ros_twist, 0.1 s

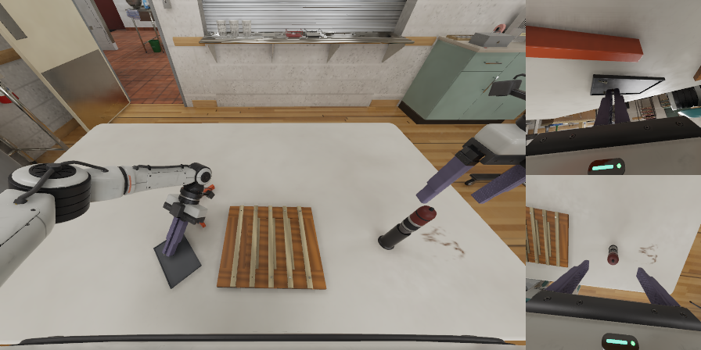R 369 -414 275, 0 0 -100, 0 -100 0, 114. L 343 294 20, -70 36 -62, -46 -89 0, 6. Base. Head 0 48. Camera 149 0 589, 67 0 -74, 0 -100 0

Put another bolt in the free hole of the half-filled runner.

right_twist: {linear: {x: 0.000, y: 0.000, z: 0.000}, angular: {x: 0.00, y: 0.00, z: 0.00}}
right_gripper: {position: 0.114}
left_twist: {linear: {x: -0.001, y: -0.005, z: 0.040}, angular: {x: 0.00, y: -0.04, z: -0.04}}
left_gripper: {position: 0.000}
cmd_vel: {linear: {x: 0.000, y: 0.000}, angular: {z: 0.00}}
head: {pan: 0.00, tilt: 0.00}
